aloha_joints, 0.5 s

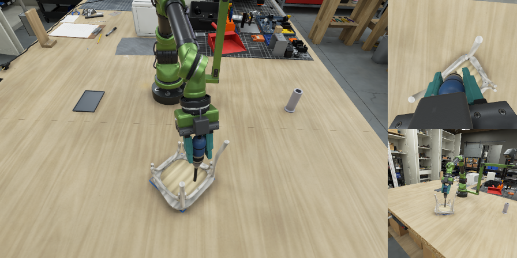R joints -7 24 9 84 -19 58 -15, 519 133 217, 36 11 -93, 29 -96 0, 39. Camera 835 110 656, -68 1 -73, -2 100 3
[-0.126, 0.416, 0.158, 1.475, -0.339, 1.011, -0.269, 0.41]

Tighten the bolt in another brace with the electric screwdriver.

[0.149, 0.183, 0.224, 1.776, -0.098, 0.972, -0.758, 0.31]
